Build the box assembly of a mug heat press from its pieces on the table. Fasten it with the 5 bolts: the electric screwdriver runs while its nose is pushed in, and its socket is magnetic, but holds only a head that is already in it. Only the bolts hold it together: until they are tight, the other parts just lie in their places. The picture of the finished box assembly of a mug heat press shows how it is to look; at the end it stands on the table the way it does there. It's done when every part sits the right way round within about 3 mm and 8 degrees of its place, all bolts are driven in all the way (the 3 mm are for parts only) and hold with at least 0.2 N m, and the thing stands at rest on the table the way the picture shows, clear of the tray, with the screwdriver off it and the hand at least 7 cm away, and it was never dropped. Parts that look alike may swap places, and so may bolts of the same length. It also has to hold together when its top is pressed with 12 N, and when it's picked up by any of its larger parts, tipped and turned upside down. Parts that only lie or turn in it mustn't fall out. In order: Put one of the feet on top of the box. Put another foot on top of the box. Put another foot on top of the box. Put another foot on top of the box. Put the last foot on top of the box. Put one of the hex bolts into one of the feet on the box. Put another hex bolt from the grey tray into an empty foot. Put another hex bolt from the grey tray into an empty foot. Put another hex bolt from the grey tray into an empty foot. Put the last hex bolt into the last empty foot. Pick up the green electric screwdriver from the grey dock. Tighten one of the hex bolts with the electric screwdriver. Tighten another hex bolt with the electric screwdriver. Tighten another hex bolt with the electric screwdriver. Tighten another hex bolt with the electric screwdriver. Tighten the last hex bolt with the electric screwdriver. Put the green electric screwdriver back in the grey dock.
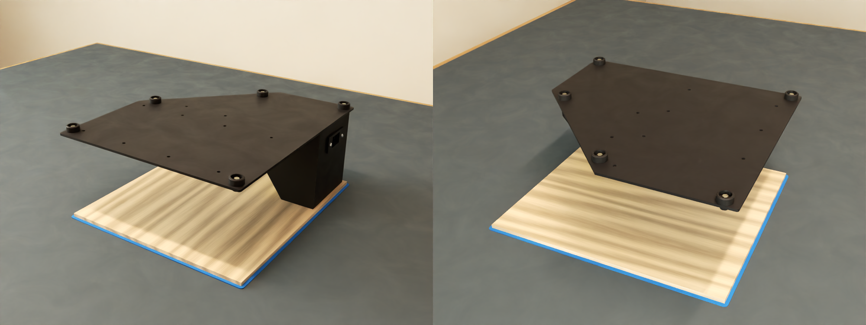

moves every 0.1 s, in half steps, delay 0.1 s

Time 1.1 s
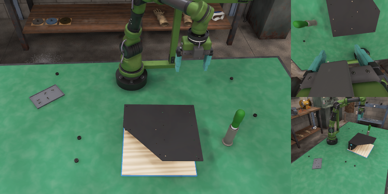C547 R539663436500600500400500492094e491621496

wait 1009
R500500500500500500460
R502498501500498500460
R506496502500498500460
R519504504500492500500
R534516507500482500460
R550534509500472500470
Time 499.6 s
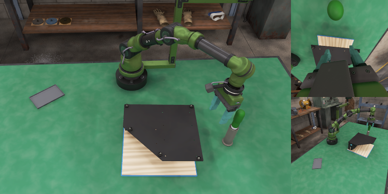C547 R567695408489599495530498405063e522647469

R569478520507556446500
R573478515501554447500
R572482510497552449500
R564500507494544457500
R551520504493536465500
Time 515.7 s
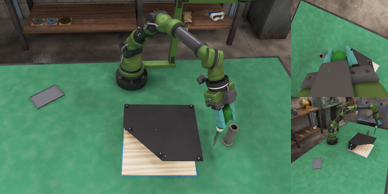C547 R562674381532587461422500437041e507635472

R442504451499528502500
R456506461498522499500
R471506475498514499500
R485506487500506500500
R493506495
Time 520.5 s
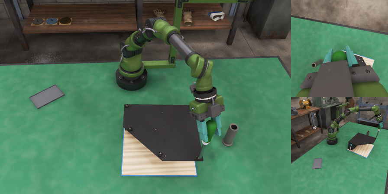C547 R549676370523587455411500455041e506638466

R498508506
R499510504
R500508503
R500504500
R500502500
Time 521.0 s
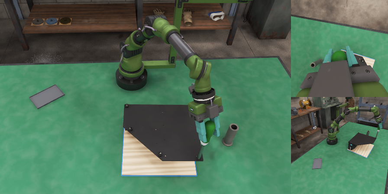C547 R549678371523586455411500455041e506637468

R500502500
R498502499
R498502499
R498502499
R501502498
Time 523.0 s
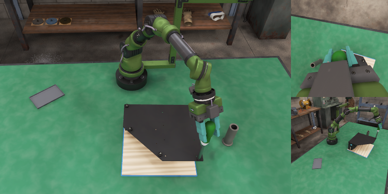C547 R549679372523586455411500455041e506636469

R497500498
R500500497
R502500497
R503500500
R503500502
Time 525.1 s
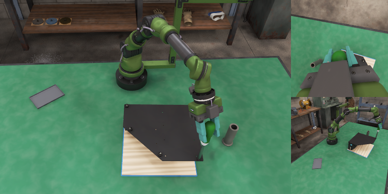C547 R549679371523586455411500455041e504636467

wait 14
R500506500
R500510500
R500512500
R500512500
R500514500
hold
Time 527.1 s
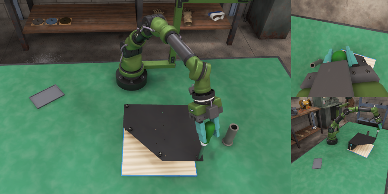C547 R549680371523586455411500455041e504636468

R500514500
R500514500
R500514500
R500516500
hold
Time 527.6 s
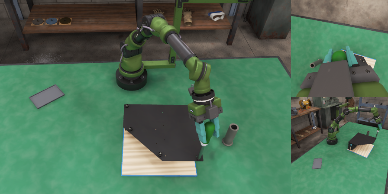C547 R549680372523586455411500455041e503636468

hold
R501516498
hold
R500518500
hold
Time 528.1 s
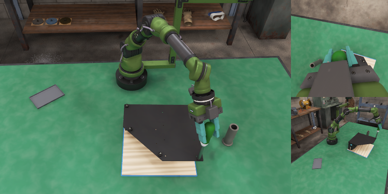C547 R549680371523586455411500455041e504636468

hold
hold
hold
hold
hold
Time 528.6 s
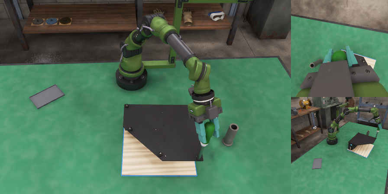C547 R549680372523586455411500455041e503636468

hold
hold
R501518498
hold
hold
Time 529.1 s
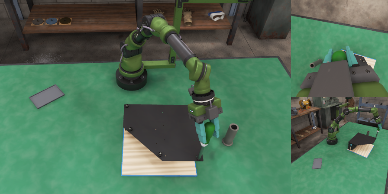C547 R549681371523586455411500455041e503636468

hold
hold
hold
hold
hold
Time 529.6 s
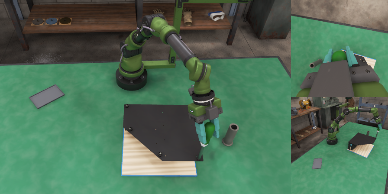C547 R549681371523586455411500455041e504636468

hold
R500518500
hold
hold
hold
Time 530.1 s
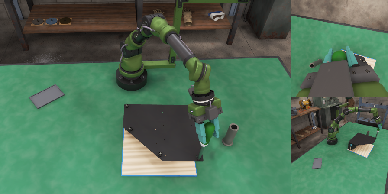C547 R549681372523586455411500455041e503636468

hold
hold
hold
hold
hold
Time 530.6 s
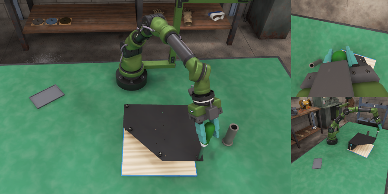C547 R549681372523586455411500454041e503636468

R498518499
R500518500502502501500
hold
hold
hold
Re487502491
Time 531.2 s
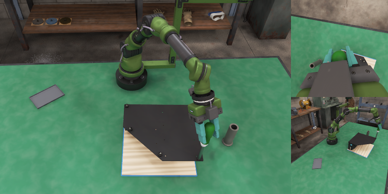C547 R549681372523586454410500455041e504636468

hold
hold
hold
hold
hold
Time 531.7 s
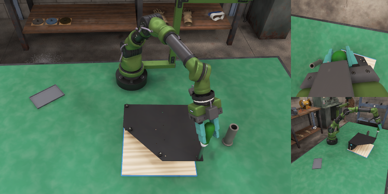C547 R549681372523586454410500455041e502636467

hold
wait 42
R500514500
R500508500
R497496500
R489482502502502501500
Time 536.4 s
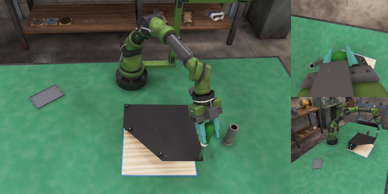C547 R549681372523586454410500456041e502636467

R472474502502506501500
R446462503502508501500
R428468505502510501500
R413478504500516500500
R403490504502518501500
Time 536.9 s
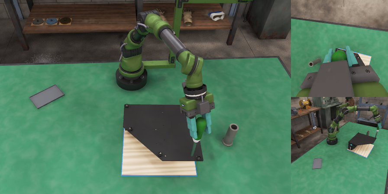C547 R539675372520587454408500461041e498633470

R406498504502516501500
R416504504500514500500
R433506504500512500500
R454508502502508501500
R476508500502506501500
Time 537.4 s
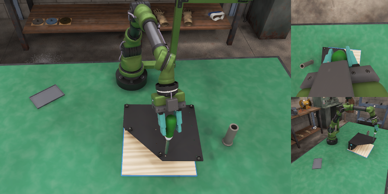C547 R516674373513587452403500474041e490628476

R490508500
hold
R500500500
hold
hold
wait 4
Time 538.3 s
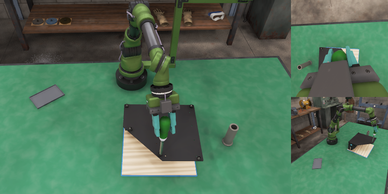C547 R513676373512587453403500477041e489627476

hold
hold
hold
hold
hold
hold
R500498500
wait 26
R500500503
R501502508
R501504513
R499508509
R499508502
R500506500
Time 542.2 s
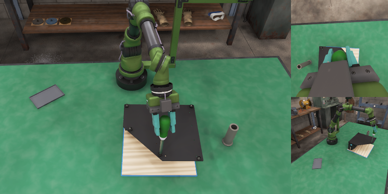C547 R513677375512587452403500476041e489626478

R500504500
hold
R500500500
R502500501
R502502501
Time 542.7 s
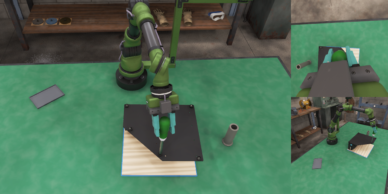C547 R513679375512587453403500477041e489627478

hold
R499500502
R497500500
hold
R500502497500500500500
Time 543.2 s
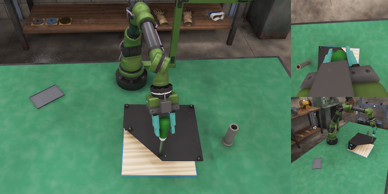C547 R513679375512587452403500477041e489626478

R501500496
R503498500
R504498501
R503498502
R500500503
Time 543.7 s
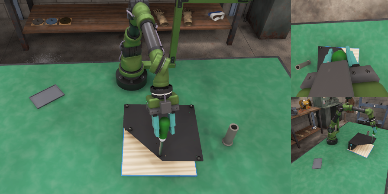C547 R513679375511587452403499477041e489627478

R496500502
R494500501
R497500498
R498500496
R501500496
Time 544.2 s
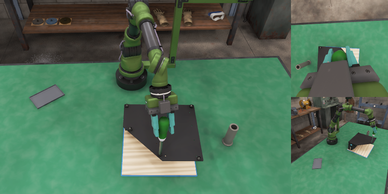C547 R512679375512587452403500476041e489626478

R502500497
R504500501
R503500502
R500500503
R498500503
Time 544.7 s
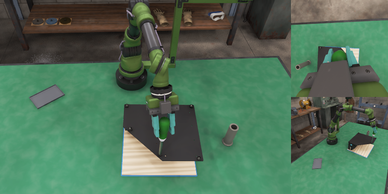C547 R513679375511587452403500477041e489627478

R497500500
R498500499
R500500497
R500500497
hold
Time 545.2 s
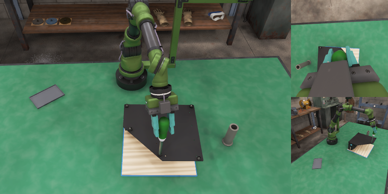C547 R512679375512587452403500476041e489627478

R500500500
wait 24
R500502500
R500508500
R500510500
R500512500
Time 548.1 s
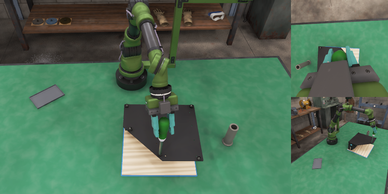C547 R512679375512587452403500476041e489626478

hold
R501512498
R501512498
R501514498
hold
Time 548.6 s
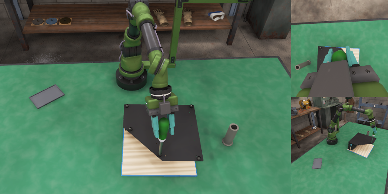C547 R512680375512587452403500476041e489626478

R500514500
hold
hold
R501514498
R501516498
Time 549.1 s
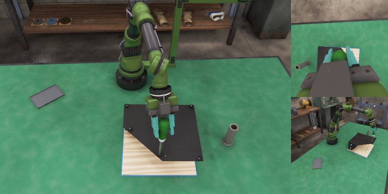C547 R512680375512587452403500476041e489626478

hold
hold
hold
hold
hold
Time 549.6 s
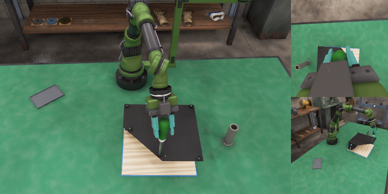C547 R512680375512587452403500476041e489626478

hold
R501516498
hold
hold
hold
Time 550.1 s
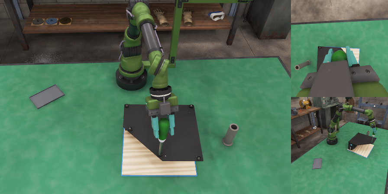C547 R512681375512587452403500476041e489626478

hold
R500516500
hold
hold
hold
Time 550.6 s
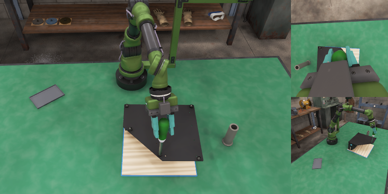C547 R512681375512587452403500476041e489626478

hold
R501516498
hold
hold
hold
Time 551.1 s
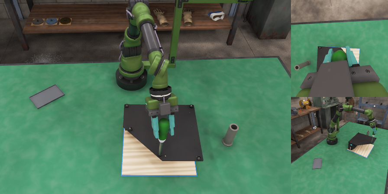C547 R512681375512587452403500476041e489626478

hold
R500516500
hold
hold
R501516498
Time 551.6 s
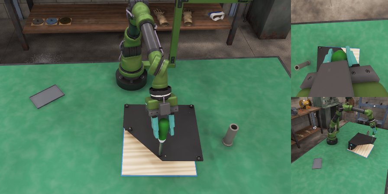C547 R512681375512587452403500476041e489626478

hold
hold
hold
hold
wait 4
Re489502495
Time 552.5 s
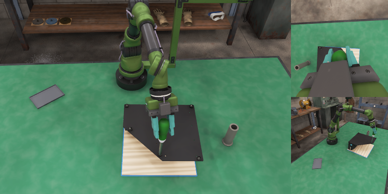C547 R512681375512587452403500476041e489626478

hold
hold
hold
hold
hold
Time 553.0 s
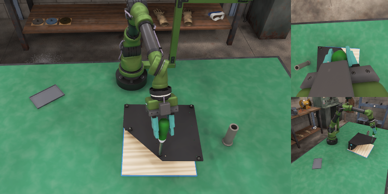C547 R512681375512587452403500476041e487626478

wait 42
R500512500
R501504498
R497488505
R488474513500502500500
R473464527500506500500
R456464540502510501500
R441476551502512501500
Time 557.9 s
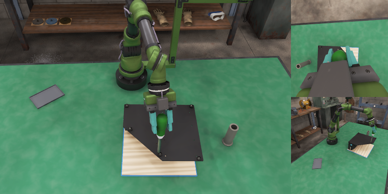C547 R510676378511587452402500478041e486625481

R427488564500514500500
R423496570500516500500
R422500572500516500500
R432504560502512501500
R449510544502510501500
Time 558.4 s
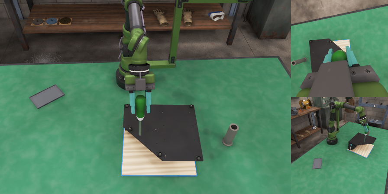C547 R491674394504587450400500492041e481619500

R465510529500508500500
R483508517500504500500
R494504508
hold
hold
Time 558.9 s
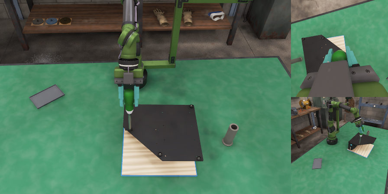C547 R482676402501587451400500497041e479618508

hold
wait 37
R498502503
R497504508
R497506508
R499508504
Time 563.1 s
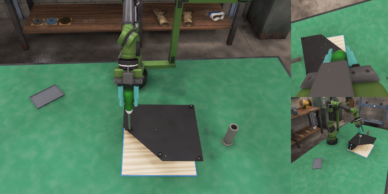C547 R482677403501587451400500497041e479618508

R499508502
R500504500
R500502500
R500502500
hold
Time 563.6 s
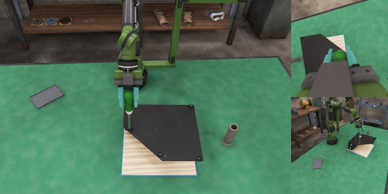C547 R482678403502587451400500497041e479618508

R497502500
R498502499
R500500497
R503500500
R504500501
R502500504
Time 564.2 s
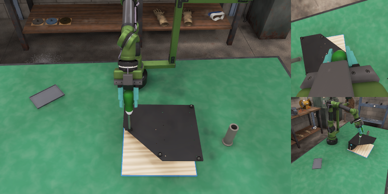C547 R482678403501587451400500497041e479618508

R501500506
R498500503
R496498499
R498496496
R501498496
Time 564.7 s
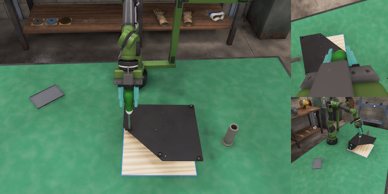C547 R482679404501587451400500497041e479618509

R502500497
R504500498
R503500502
R502500504
R499502504
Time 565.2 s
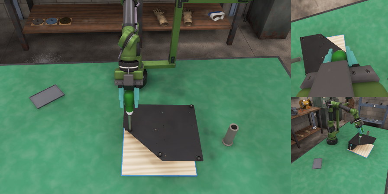C547 R482679403501587451400500497041e479618508

R498502503
R497502500
hold
R498502499
R500502500
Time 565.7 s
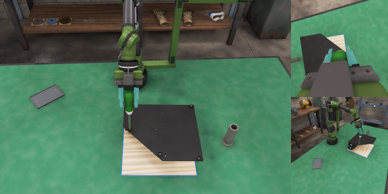C547 R482679403502587450400500497041e479618509

hold
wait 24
R500504500
R500508500
R500510500
R500510500
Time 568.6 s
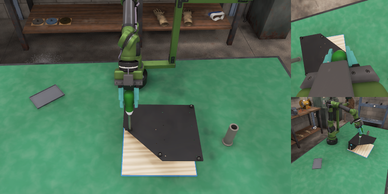C547 R482679403501587450400500497041e479618509

R500510500
R500510500
R500512500
hold
hold
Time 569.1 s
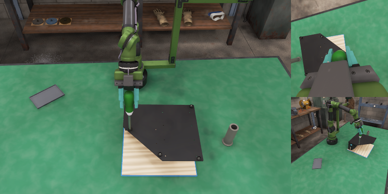C547 R482680403501587450400500497041e479618509

R500512500
hold
R500512500
hold
R500514500
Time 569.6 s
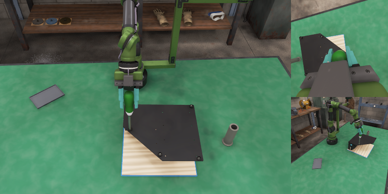C547 R482680403501587450400500497041e479618509

hold
hold
R500512500
hold
hold
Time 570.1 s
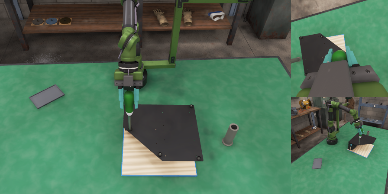C547 R482680403501587450400500497041e479618509

R500512500
hold
R500514500
hold
hold
